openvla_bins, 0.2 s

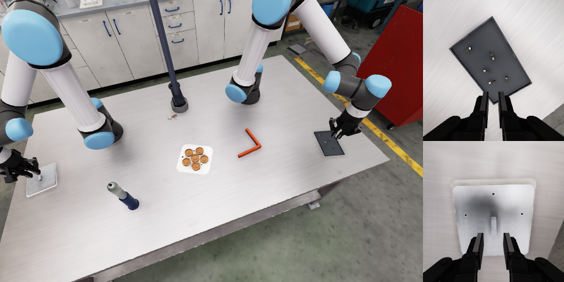R -812 142 867, 1 55 83, -90 37 -24, 26. L 583 -32 889, 4 58 81, 87 39 -32, 13. Camera 829, -4 -58 -81

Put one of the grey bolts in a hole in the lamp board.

128 134 135 127 127 126 78 128 128 128 128 128 128 38
